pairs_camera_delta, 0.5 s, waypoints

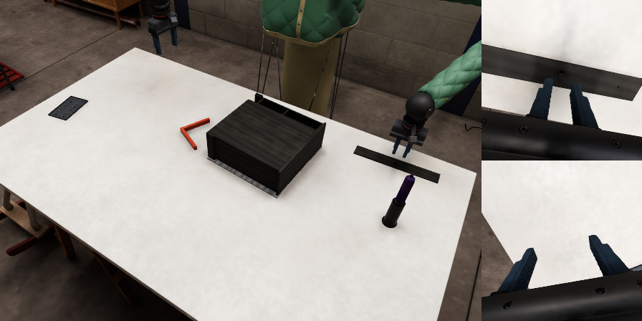R -290 -445 1440, 1 70 71, -61 56 -55, 76. L 579 -30 1337, 0 70 72, -86 -37 35, 26. Base. Camera 1758, 0 -70 -71

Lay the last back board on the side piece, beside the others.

R: position x=+0 y=+1 z=+0 | L: position x=+1 y=+27 z=+33 rotation rx=-0.3 ry=-0.2 rz=-0.6 grip=-10 | base forward=+0 left=+0 turn_left=+0.0
